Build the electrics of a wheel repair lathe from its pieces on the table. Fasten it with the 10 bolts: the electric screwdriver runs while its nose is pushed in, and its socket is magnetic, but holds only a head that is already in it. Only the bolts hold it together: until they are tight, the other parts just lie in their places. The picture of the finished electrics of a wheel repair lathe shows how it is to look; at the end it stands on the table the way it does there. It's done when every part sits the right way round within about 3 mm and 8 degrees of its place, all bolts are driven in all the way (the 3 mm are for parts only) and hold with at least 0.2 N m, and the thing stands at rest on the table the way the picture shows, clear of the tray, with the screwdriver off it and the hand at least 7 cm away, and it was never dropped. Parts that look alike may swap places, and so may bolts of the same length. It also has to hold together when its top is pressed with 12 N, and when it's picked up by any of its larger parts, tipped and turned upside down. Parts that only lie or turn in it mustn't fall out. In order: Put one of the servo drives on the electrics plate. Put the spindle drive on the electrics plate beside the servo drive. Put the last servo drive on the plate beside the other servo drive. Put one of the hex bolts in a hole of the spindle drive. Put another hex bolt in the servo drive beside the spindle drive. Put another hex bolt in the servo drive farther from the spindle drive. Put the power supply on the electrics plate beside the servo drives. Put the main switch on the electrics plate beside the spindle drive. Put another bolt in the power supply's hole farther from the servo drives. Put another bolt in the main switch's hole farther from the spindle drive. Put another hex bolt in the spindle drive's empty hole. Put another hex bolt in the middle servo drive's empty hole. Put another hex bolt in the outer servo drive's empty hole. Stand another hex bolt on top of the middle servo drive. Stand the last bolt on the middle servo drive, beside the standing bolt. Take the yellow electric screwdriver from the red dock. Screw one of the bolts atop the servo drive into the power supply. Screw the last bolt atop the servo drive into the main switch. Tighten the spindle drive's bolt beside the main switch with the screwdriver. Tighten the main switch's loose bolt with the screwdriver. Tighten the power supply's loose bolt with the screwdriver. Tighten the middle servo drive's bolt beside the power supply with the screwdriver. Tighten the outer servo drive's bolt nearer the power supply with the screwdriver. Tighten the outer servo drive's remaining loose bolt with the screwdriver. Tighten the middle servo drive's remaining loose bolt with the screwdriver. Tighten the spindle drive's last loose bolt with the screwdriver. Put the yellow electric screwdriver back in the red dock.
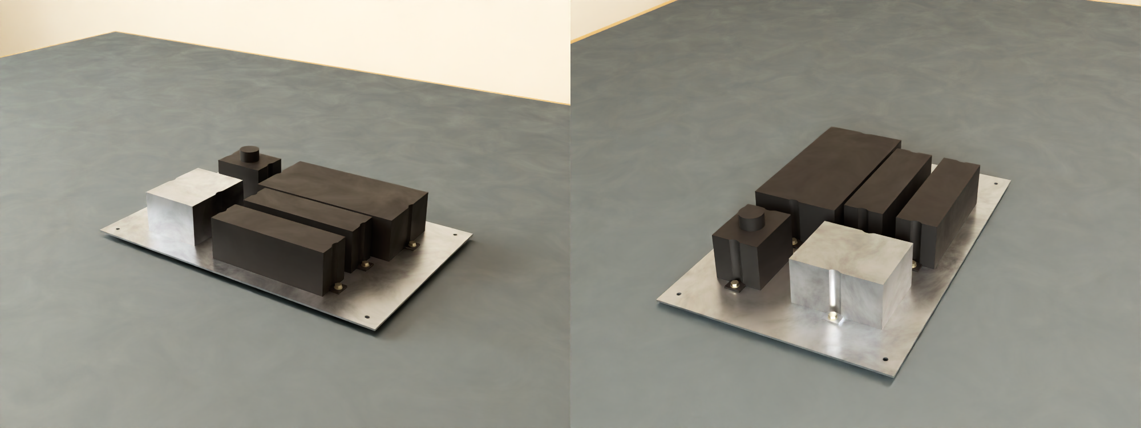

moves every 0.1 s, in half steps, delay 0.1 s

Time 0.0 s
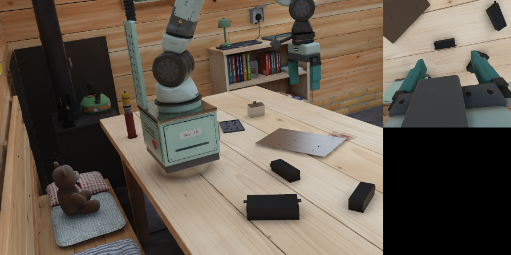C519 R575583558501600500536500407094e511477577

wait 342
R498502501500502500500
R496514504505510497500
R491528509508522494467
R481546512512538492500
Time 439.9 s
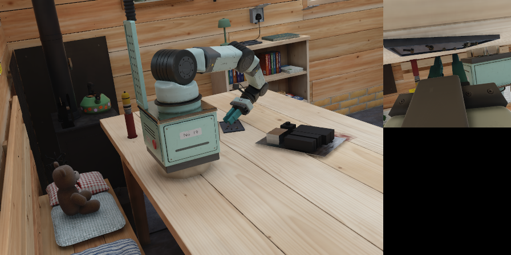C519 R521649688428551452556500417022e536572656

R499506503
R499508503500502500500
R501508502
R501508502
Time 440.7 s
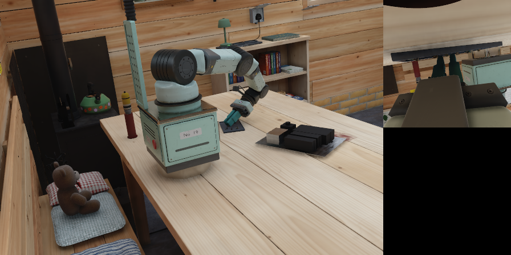C519 R521652689428550452555500417012e535575656

R500506500
R500506500
R500500500
R499500498
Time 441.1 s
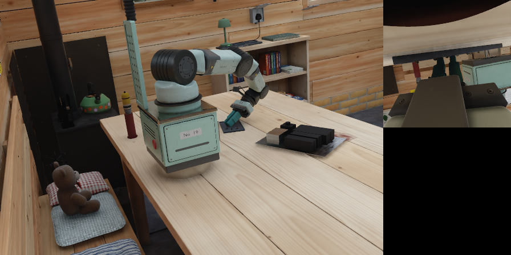C519 R521653689428550452555500417012e534577656

hold
hold
hold
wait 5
R500500500500500500488
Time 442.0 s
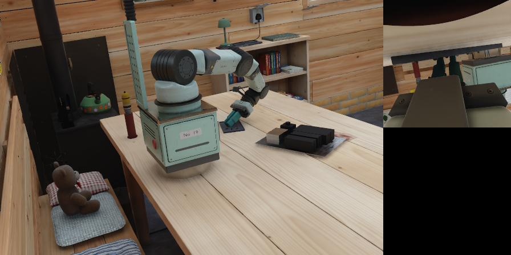C519 R521653689428550452555500417012e534576656

hold
hold
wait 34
R501494497
R504482491501502497500
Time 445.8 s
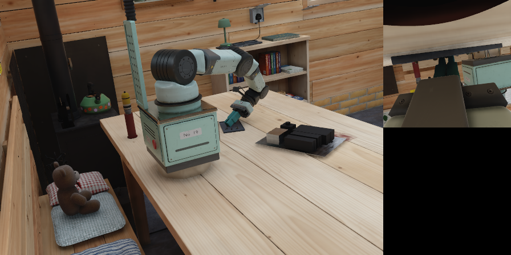C519 R521653689428550452555500417006e534576656

R511478486499510489500
R517484476497520477500
R524488463498528465500
R531490451498536456500
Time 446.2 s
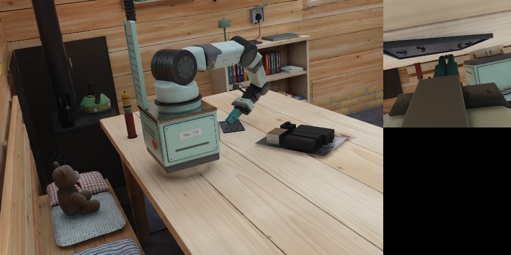C519 R523649685429557458548495413006e540563653

R540492442496542451500
R542492441496542451500
R543494438497540450500
R545496438497540448500
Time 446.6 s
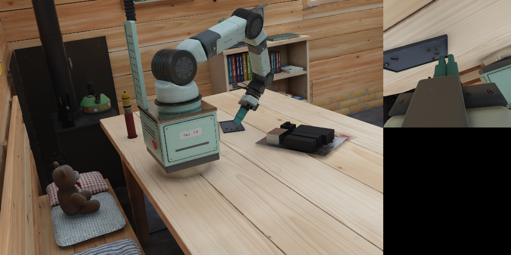C519 R531647673443579475515480403006e544536643

R547496437497542448500
R547494437497542450500
R547494437496540451500
R547494437495542449500
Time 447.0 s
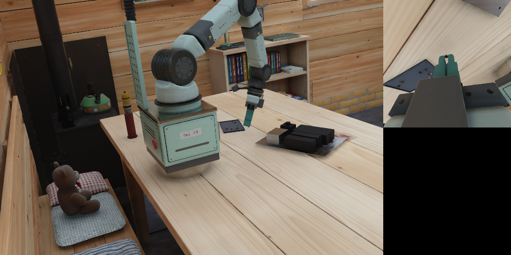C519 R541647659472595487476480405006e538517638

R546494439496540451500
R546498444497538453500
R541502448497532459500
R533506459497522470500
